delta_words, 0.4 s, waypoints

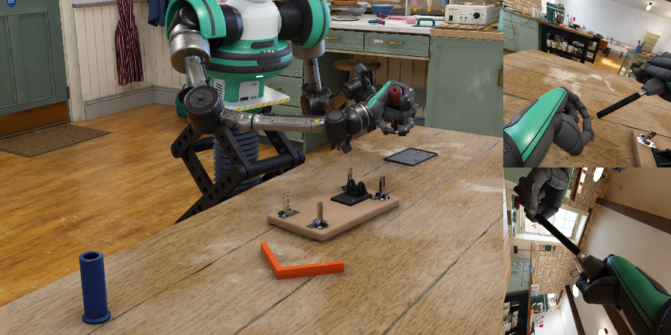R 405 367 1597, 98 9 -19, 20 -60 77, 0, tips 36 63 103, 20 36 70, 6 35 71, -9 30 67, -21 28 66. L 377 475 1729, -8 59 -80, -98 10 18, 0, tips 18 -40 105, 19 -53 107, 7 -44 67, -10 -41 59, -22 -40 54. Base. Camera 594, 0 31 95, 100 1 0

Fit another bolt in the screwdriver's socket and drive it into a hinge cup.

R right 3 up 8 away 8 tipnear 2 ccw 6 tipright 7t499502499i501508487m501506483r499511484l499511481 L left 1 up 1 away 1 tipaway 1 cw 7 tipleft 8t500499499i500501499m500500500r500500500l500500500 B500500500
